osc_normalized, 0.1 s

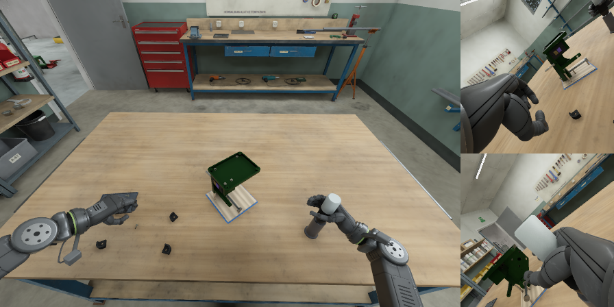R 421 -251 170, 17 98 -1, 98 -17 8, 28, tips 13 19 104, 18 60 105, 3 60 105, -11 60 103, -24 66 92. L 402 301 161, 32 -27 -91, -69 59 -42, 6, tips 14 -26 90, 15 -53 92, 6 -36 62, -8 -34 55, -17 -33 50. Base. Camera 134 1 670, 72 0 -69, 0 -100 0

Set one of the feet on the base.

[0.000, 0.000, 0.000, 0.000, 0.000, 0.000, 0.13, 0.000, 0.000, 0.000, 0.000, 0.000, 0.000, 0.000, 0.000, 0.000, 0.000, 0.000, 0.000, 0.000, 0.000, 0.000, 0.000, 0.000, 0.000, 0.000, 0.000, 0.000, 0.85, 0.000, 0.000, 0.000, 0.000, 0.000, 0.000, 0.000, 0.000, 0.000, 0.000, 0.000, 0.000, 0.000, 0.000, 0.000, 0.000, 0.000, 0.000]
